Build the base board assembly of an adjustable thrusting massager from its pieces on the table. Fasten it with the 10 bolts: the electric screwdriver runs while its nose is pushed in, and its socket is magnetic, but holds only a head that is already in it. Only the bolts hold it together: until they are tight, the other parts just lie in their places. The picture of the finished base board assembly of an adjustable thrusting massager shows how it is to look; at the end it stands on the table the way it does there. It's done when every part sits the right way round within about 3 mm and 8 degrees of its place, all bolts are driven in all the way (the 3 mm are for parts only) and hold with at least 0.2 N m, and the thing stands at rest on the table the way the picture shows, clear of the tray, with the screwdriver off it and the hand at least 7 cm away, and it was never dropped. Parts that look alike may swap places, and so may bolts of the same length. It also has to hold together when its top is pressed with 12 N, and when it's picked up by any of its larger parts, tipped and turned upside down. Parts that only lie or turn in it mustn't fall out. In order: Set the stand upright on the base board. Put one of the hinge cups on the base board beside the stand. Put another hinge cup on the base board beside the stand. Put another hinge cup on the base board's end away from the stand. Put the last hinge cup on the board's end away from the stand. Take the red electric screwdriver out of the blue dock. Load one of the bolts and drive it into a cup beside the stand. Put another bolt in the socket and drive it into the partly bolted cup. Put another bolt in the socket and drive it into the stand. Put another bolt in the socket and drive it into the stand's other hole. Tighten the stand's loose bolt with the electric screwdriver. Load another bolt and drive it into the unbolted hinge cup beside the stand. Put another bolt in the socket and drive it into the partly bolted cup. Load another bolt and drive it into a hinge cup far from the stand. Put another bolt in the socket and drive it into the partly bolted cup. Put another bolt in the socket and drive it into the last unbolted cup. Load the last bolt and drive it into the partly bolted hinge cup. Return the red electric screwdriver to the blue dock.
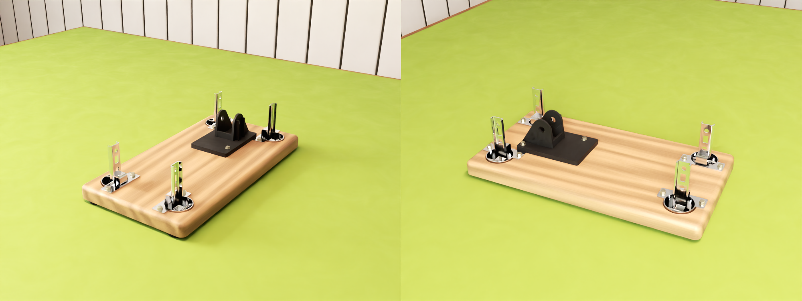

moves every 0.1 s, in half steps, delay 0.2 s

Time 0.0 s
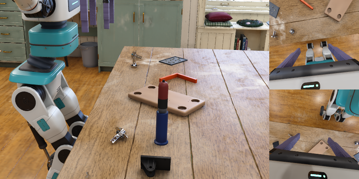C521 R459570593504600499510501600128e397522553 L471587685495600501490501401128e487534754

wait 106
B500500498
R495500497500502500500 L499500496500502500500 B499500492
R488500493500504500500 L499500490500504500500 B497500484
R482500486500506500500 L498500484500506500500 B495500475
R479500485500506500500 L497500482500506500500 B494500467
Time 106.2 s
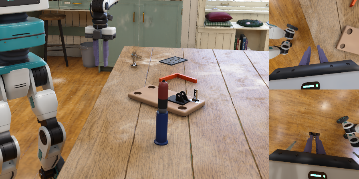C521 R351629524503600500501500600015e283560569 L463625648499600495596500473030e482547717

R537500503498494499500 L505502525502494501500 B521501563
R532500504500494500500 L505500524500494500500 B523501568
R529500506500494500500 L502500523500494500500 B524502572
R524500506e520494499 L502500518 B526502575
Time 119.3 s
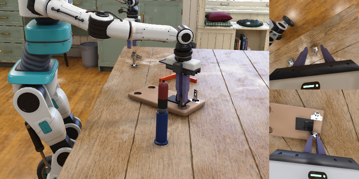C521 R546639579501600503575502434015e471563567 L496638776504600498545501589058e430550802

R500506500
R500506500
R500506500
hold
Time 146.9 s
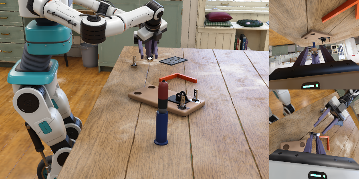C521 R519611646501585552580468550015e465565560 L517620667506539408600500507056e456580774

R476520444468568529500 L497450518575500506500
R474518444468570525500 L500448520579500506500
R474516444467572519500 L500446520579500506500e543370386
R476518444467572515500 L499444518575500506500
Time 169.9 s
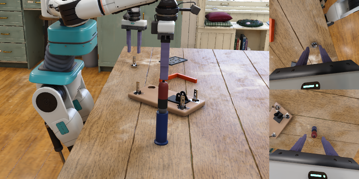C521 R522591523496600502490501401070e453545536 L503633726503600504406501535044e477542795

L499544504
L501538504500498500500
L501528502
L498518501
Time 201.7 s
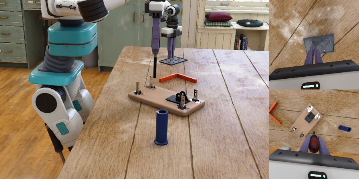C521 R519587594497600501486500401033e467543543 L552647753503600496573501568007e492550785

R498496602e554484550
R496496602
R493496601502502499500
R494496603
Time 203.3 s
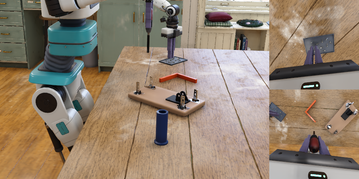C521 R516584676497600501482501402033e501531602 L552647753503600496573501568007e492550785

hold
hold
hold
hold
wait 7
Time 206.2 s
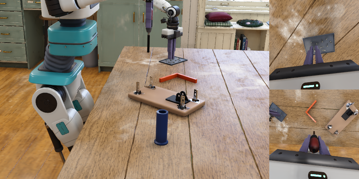C521 R516584676497600502482501402033e501531602 L552649753503600496573501568009e493551784

L501514498
L500512500
L500510500
L500506500
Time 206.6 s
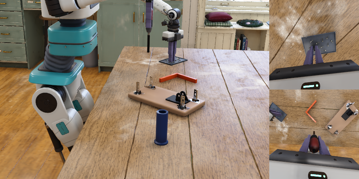C521 R516584676497600502482501402033e501531602 L553652752502600496574501567009e494553782

L500504500
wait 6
L500502500500500500491
hold
hold
hold
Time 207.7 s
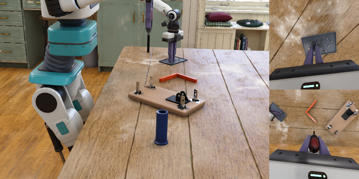C521 R516584676497600502482501402033e501531602 L553653752503600496574501567009e494553782

hold
hold
hold
hold
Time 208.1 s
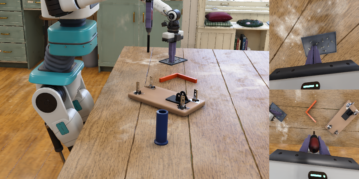C521 R516584676497600502482501402033e501531602 L553653752503600496574501567001e494553782

hold
hold
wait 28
R502504499 L500494500
R502512499 L497482497498502501500
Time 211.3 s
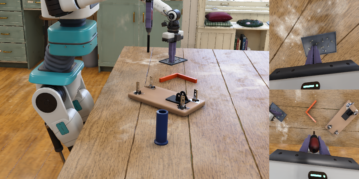C521 R516584676497600502482501402033e501531602 L553653752503600496574501567002e494553782

R502518499 L491468482490506501500
R502522499 L482464463480512501500
R502520499 L471470435466522503500
R502512499 L460480411452530504500
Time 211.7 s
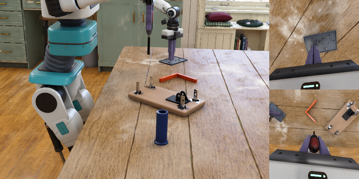C521 R517587676497600502482501402033e502532602 L552649749502600490576504565002e493552784

L453484399445534502500
L450482395439536497500
L452482395438534493500
L450482395437530489500
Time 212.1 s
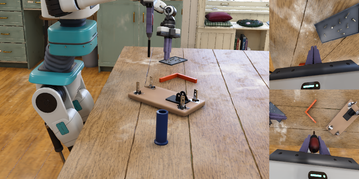C521 R517590676497600502482501402033e502534602 L543643730495590456589525539002e487555788

L447480394436528486500e483540505
L446476396436526484500
L449476400435522482500
L452476405435518480500
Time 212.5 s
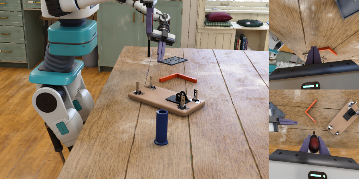C521 R517590676497600502482501402033e502534602 L531639707487561422596526504002e483563790

L453476409441514478500
L457478414447508481500
L467484428463506487500
L477492444481504492500e507526480
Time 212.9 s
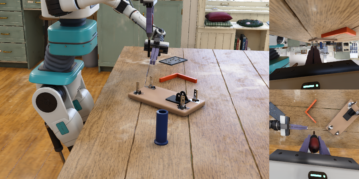C521 R517590676497600502482501402033e502534602 L520634686482521404598508483002e481577787

L486496462493502496500
L494498479498500499500
hold
L499500498
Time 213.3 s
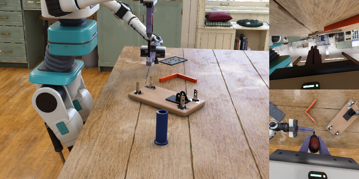C521 R517590676497600502482501402033e502534602 L516632675480509402598500480002e481585782

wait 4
L500500500500500500509
hold
hold
hold
L500500500500500500509
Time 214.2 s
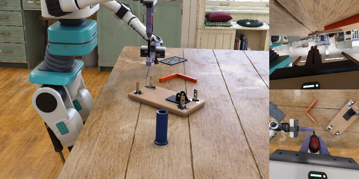C521 R517590676497600502482501402033e502534602 L516632674480509402598500480002e482585782

hold
L500500500500500500509
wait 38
R499506498
R497516497
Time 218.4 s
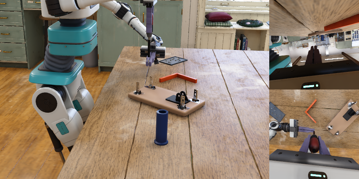C521 R517590676497600502482501402033e502534602 L516632674480509402598500480003e482585782

R497520497
R499516498
R500510500
R500508500
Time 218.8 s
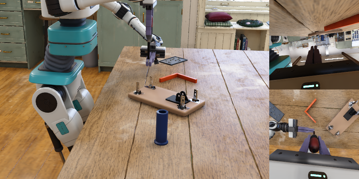C521 R517593676497600502482501402033e502535601 L516632674480509402598500480003e482585782

R500508500 L500496500496500501500
R500506500 L500496500490500503509
L500496500490500501500
R499502502
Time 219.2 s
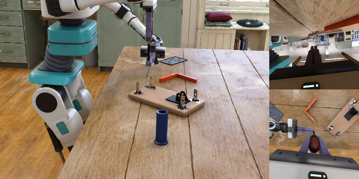C521 R517595676497600502482501402033e502536601 L516632674481508402598500480003e482585782

L499496498498500501500
R499502504 L499496498
hold
R501502504500500500500
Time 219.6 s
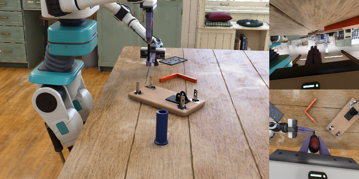C521 R517595676497600501482501402033e502536601 L516632674481505402598500481003e481587781

R503504503
R502508501
R502510499
R501510498
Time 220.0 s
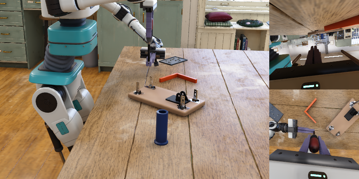C521 R517596676497600500482500402033e503536602 L516632674481504402598500481003e481587781

R501508498
R501508498
hold
R500506500
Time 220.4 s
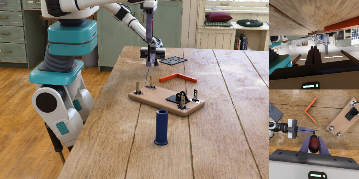C521 R517597676496600501482500402033e503537602 L516633674481505402598500481003e481587781

R501502502
R500498500500500500500 L500500500500500500500
hold
hold
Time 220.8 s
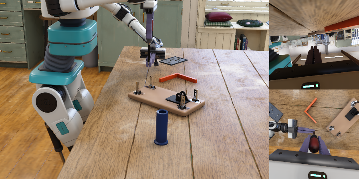C521 R517597676497600501482501402033e503537602 L516633674480505402598500480003e481587781

hold
hold
hold
hold
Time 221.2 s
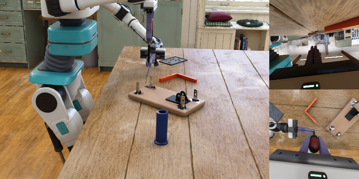C521 R517596676496600502482501402033e503537601 L516633674480505402598500480003e481587781

hold
R500500500 L501496502498500501500
L501496502496500501500
R500496500
R500494500
hold
R500496500
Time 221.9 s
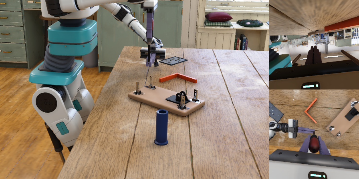C521 R518596676496600502482501402033e503537601 L516632674480504402598500480003e481587781

hold
hold
hold
hold
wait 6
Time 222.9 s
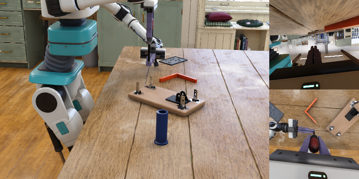C521 R518596676496600502482501402033e503537602 L516632674480503402598500480003e481587781

hold
R500500500
R500502500 L498502501500500500514
L498500501500500500513
L500498500
hold
